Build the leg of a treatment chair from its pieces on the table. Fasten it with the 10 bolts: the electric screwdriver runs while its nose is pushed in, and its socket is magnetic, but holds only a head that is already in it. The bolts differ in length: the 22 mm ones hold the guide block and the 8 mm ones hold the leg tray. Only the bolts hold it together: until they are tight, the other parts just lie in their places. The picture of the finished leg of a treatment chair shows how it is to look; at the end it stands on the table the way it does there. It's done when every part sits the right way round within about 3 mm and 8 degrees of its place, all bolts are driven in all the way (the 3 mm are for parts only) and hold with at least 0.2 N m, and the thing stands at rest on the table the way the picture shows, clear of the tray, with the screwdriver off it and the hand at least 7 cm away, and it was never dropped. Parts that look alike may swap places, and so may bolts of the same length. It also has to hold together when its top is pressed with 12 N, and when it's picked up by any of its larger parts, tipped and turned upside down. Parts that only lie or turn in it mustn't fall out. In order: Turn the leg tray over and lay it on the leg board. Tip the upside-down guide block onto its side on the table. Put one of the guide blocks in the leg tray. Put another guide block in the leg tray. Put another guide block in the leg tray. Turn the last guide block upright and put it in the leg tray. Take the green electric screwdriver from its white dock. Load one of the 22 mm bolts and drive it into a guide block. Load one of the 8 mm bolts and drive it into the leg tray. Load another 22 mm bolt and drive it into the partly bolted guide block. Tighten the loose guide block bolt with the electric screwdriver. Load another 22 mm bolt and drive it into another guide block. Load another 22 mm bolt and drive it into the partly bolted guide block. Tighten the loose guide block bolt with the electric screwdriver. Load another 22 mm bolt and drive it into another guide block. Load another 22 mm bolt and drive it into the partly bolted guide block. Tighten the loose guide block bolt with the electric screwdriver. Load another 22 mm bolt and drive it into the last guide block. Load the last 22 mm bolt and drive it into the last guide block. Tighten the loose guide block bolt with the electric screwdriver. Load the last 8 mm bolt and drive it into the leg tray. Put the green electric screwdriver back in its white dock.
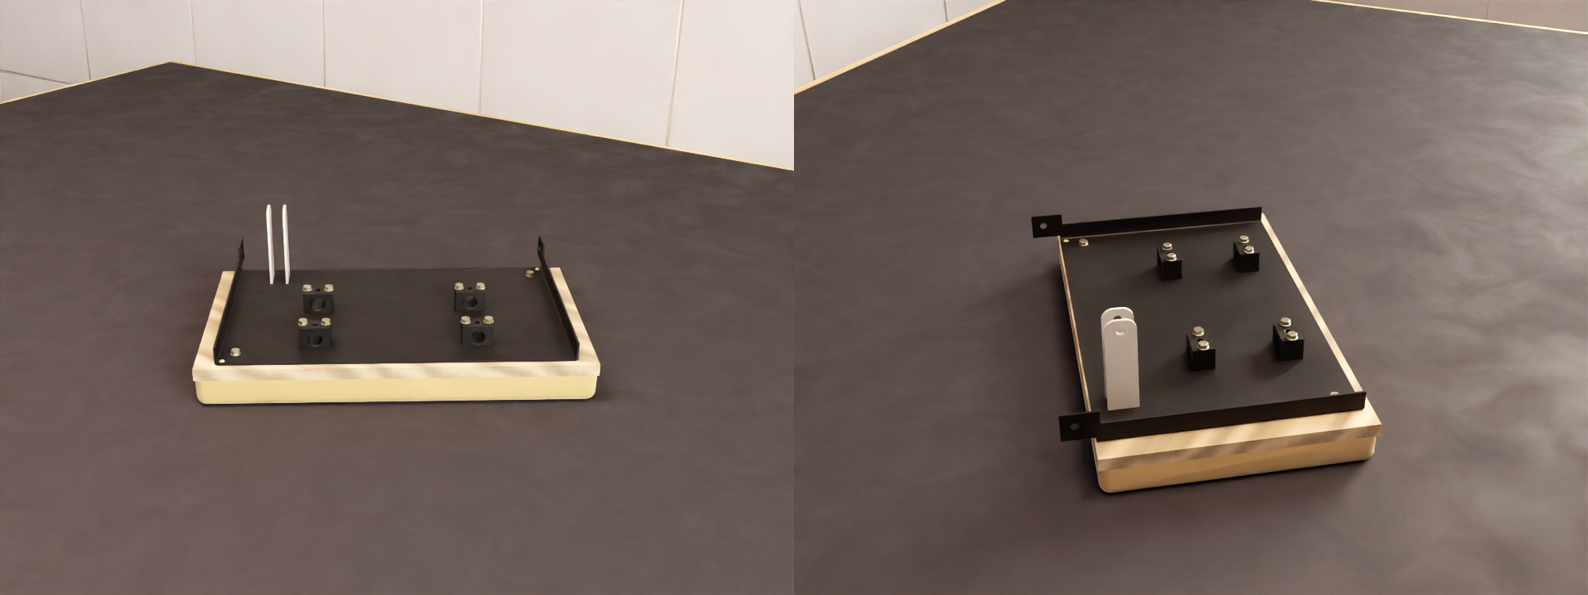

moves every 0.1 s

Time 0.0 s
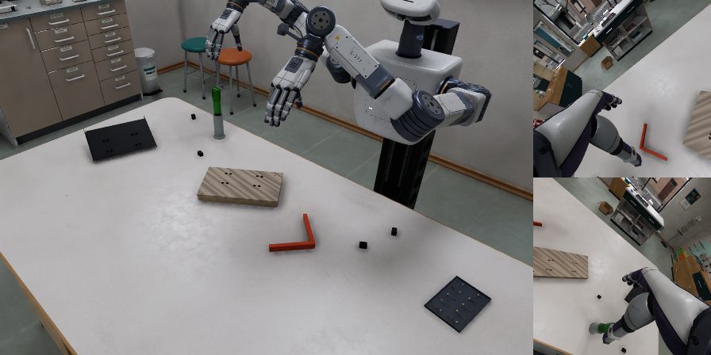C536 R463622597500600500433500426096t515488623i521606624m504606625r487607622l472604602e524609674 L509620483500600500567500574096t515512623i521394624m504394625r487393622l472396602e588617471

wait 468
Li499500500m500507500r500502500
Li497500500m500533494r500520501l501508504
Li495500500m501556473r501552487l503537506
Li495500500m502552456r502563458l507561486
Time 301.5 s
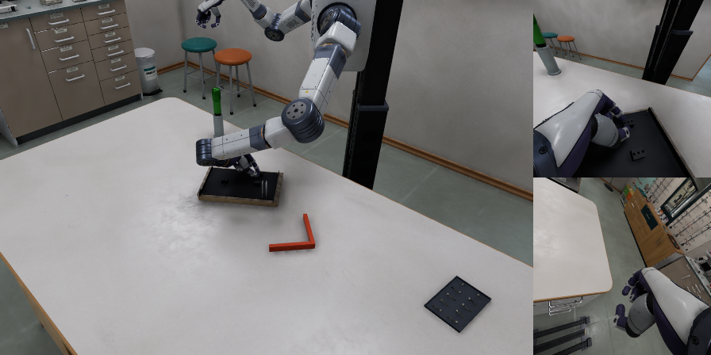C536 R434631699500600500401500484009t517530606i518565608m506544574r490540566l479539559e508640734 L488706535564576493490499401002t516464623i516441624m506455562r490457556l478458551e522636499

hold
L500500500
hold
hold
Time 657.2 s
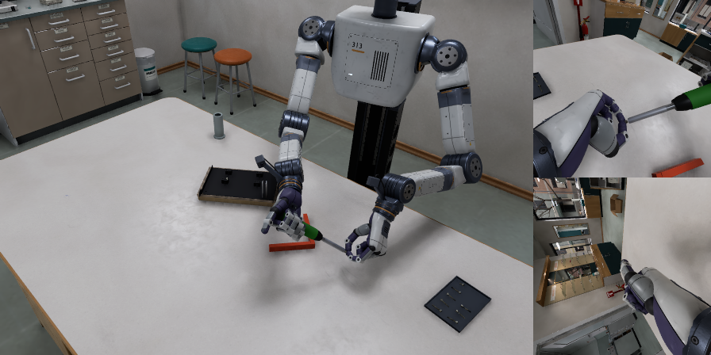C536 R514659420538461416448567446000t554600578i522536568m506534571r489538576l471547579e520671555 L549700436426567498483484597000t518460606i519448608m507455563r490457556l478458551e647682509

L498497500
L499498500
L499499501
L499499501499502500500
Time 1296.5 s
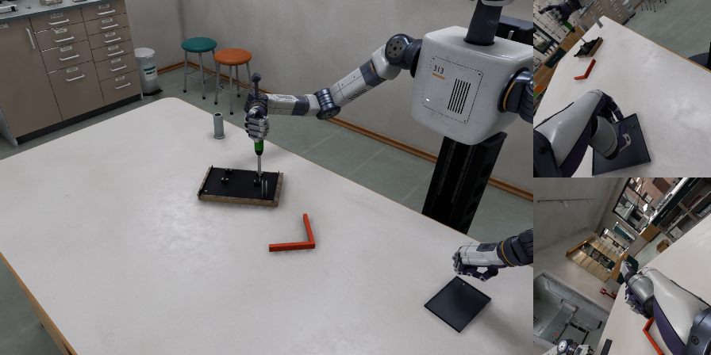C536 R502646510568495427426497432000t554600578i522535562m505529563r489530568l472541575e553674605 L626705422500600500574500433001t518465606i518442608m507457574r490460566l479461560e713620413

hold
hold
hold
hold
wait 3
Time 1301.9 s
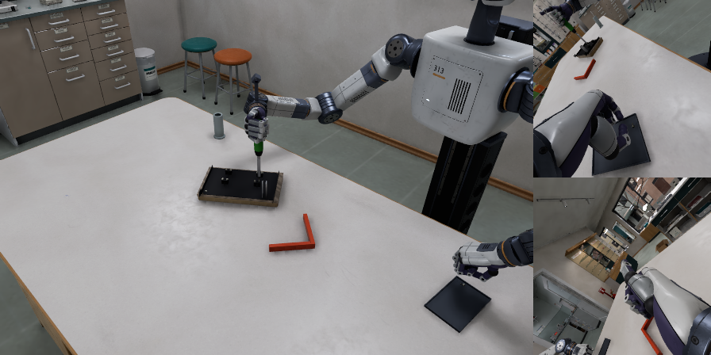C536 R501648510568495426426497432000t554600578i522535562m506529563r489530568l472541575e554677602 L626704422500600500574500433001t518465606i518442608m507457574r490460566l479461560e713620413

R500499500
R500498500
R500498499
R500498498
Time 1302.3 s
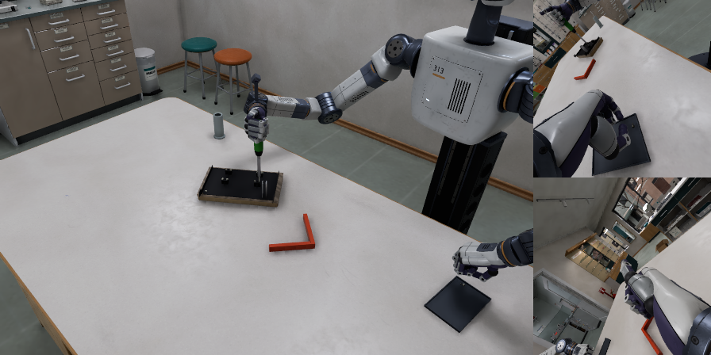C536 R501648510568495426426497432000t554600578i522535562m505529563r489530568l472541575e554677602 L626705422500600500574500433001t518465606i518442608m507457574r490460566l479461560e713620413

R501498497
hold
hold
hold
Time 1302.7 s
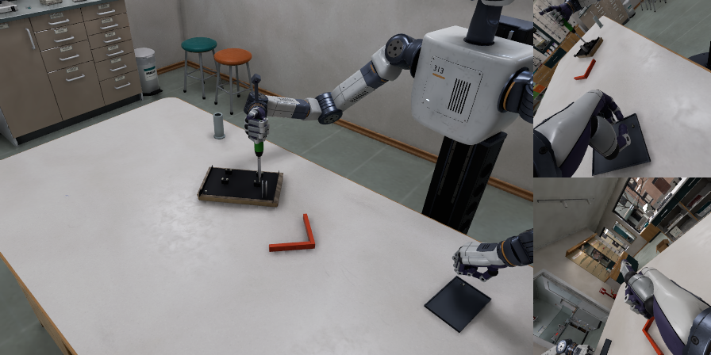C536 R501647510568495427426497432000t554600578i522535562m505529563r489530568l472541575e554677601 L626704422500600500574500433001t518465606i518442608m507457574r490460566l479461560e713620413

hold
hold
R500500501500500500500
R500500503
R500500503
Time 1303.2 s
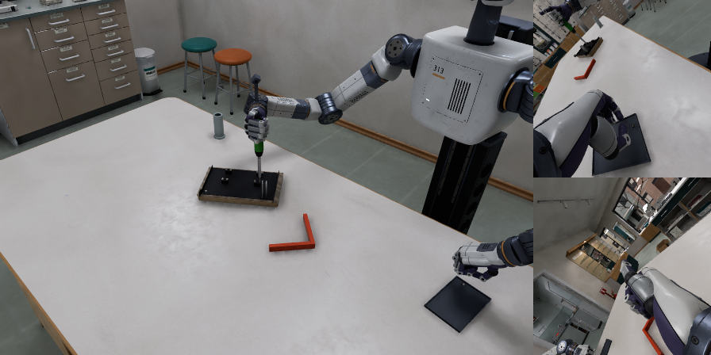C536 R501647510568494427426497432000t554600578i522535562m505529563r489530568l472541575e555677601 L626704422500600500574500433001t518465606i518442608m507457574r490460566l479461560e713620413

R500500503500500501500
hold
R500501501
R500501500
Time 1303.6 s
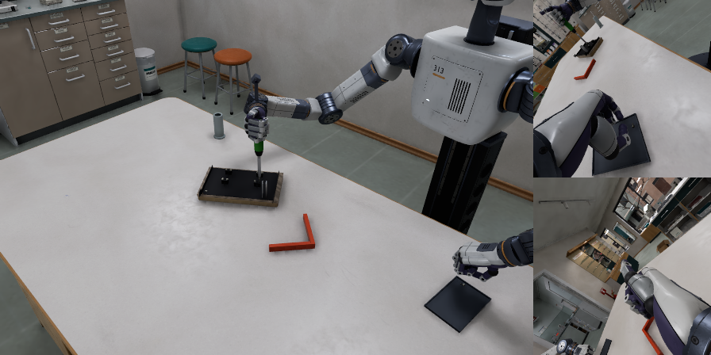C536 R501648511568494427426496432000t554600578i522535562m506529563r489530568l472541575e555677602 L626704422500600500574500433001t518465606i518442608m507457574r490460566l479461560e713620413

hold
hold
hold
hold
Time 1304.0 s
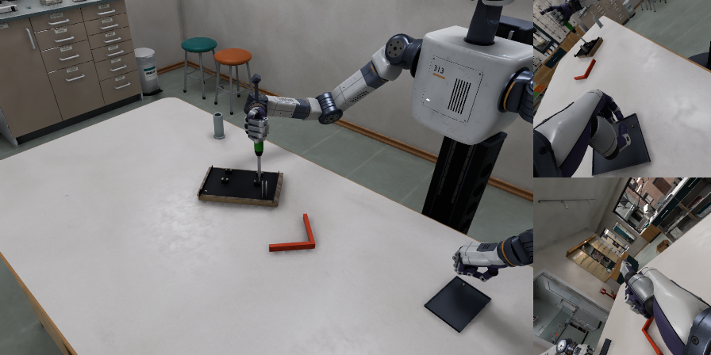C536 R501648511568495427426496432000t554600578i522535562m506529563r489530568l472541575e555677602 L626704422500600500574500433001t518465606i518442608m507457574r490460566l479461560e713620413

hold
hold
Re504507491
hold
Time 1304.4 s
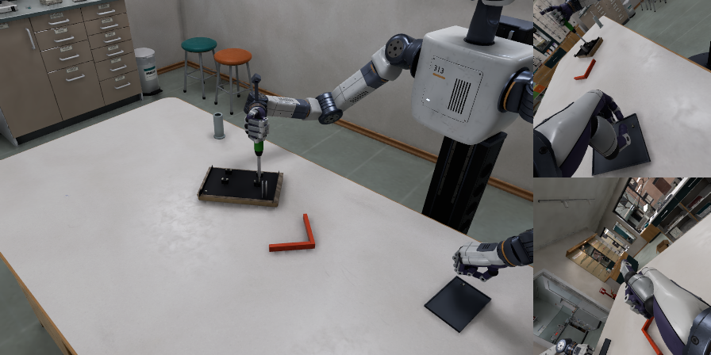C536 R501648511568495427426496432000t554600578i522535562m506529563r489530568l472541575e555678601 L626704422500600500574500433001t518465606i518442608m507457574r490460566l479461560e713620413

hold
hold
hold
hold
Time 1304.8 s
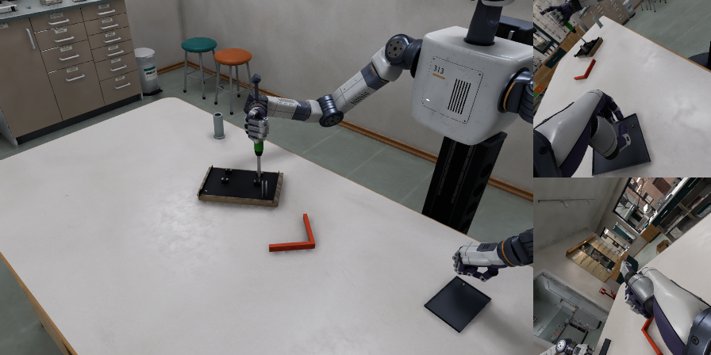C536 R501648511568495426426496433000t554600578i522535562m506529563r489530568l472541575e555679599 L626704422500600500574500433001t518465606i518442608m507457574r490460566l479461560e713620413

hold
hold
hold
R500499500
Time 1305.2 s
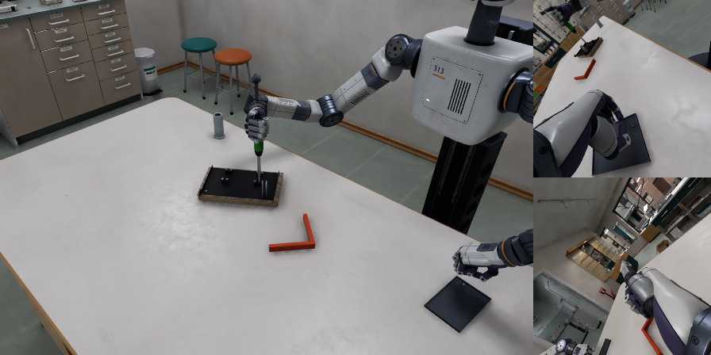C536 R501648511568495426426496433000t554600578i522535562m506529563r489530568l472541575e555679599 L626704422500600500574500433001t518465606i518442608m507457574r490460566l479461560e713620413

R500498499
R500498498
R500498497
hold
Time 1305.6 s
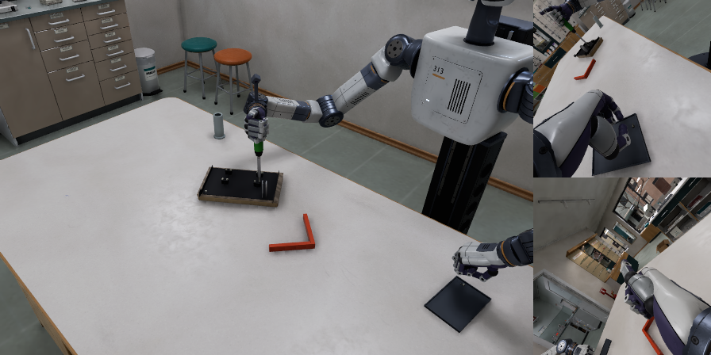C536 R501647510568494427426497432000t554600578i522535562m505529563r489530568l472541575e555679599 L626704422500600500574500433001t518465606i518442608m507457574r490460566l479461560e713620413

R501499498
hold
hold
hold
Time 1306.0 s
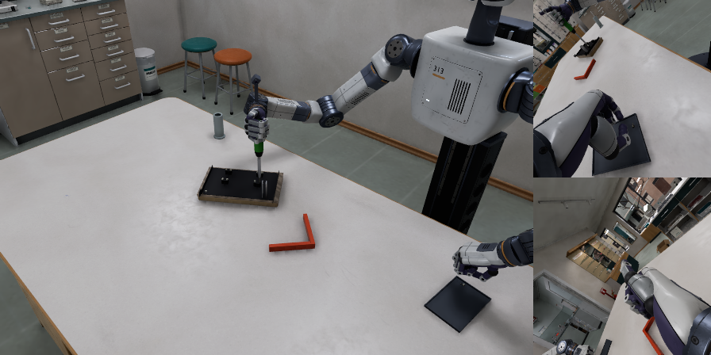C536 R501647510568494427426496432000t554600578i522535562m505529563r489530568l472541575e555679599 L626704422500600500574500433001t518465606i518442608m507457574r490460566l479461560e713620413

R500499501
R500499502
R500500502500500500500
R501501502
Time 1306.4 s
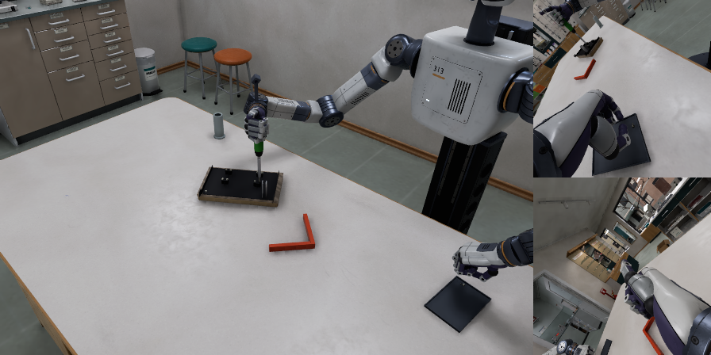C536 R501647510568494427426496432000t554600578i522535562m505529563r489530568l472541575e555679599 L626704422500600500574500433001t518465606i518442608m507457574r490460566l479461560e713620413

hold
R501501501500500501500
hold
R499501500
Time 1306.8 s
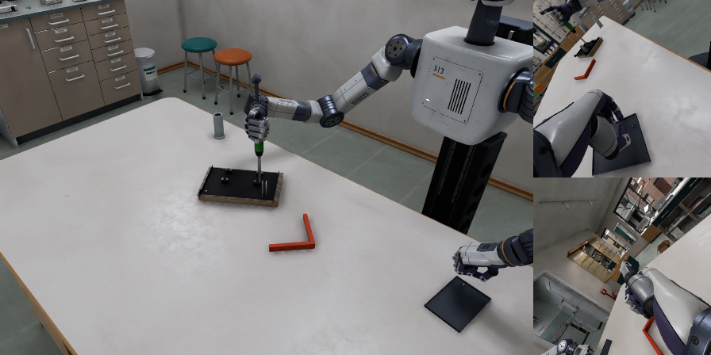C536 R502647510568494427426496433000t554600578i522535562m506529563r489530568l472541575e556679599 L626704422500600500574500433001t518465606i518442608m507457574r490460566l479461560e713620413

hold
hold
hold
hold
hold
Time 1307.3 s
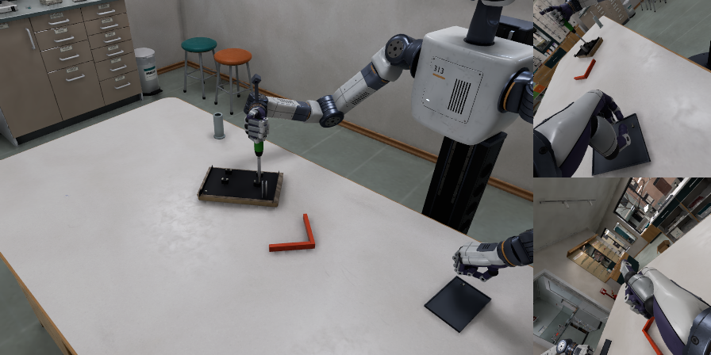C536 R501648510568494427426496433000t554600578i522535562m506529563r489530568l472541575e556679599 L626704422500600500574500433001t518465606i518442608m507457574r490460566l479461560e713620413

hold
Re503504494
hold
hold
hold
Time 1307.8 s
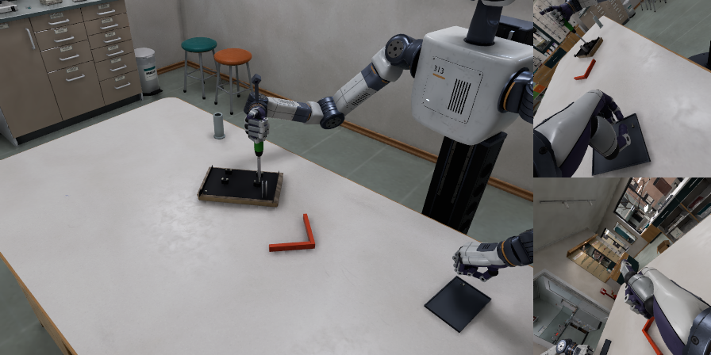C536 R501648510568495426426496433000t554600578i522535562m506529563r489530568l472541575e556680597 L626704422500600500574500433001t518465606i518442608m507457574r490460566l479461560e713620413

hold
hold
hold
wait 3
R500500500
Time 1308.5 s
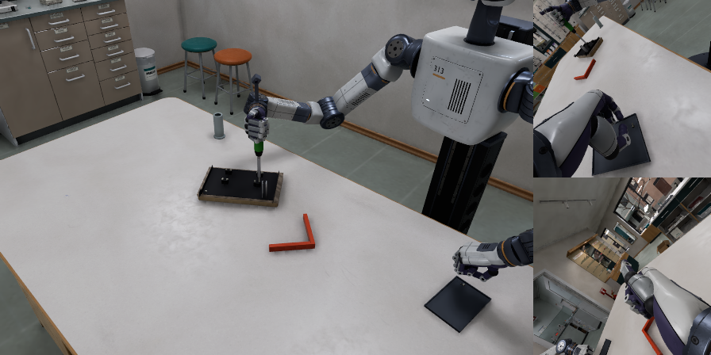C536 R501648510568495427426496433000t554600578i522535562m506529563r489530568l472541575e556680597 L626704422500600500574500433001t518465606i518442608m507457574r490460566l479461560e713620413

R500499500
R500498499
R500498498
R500498497
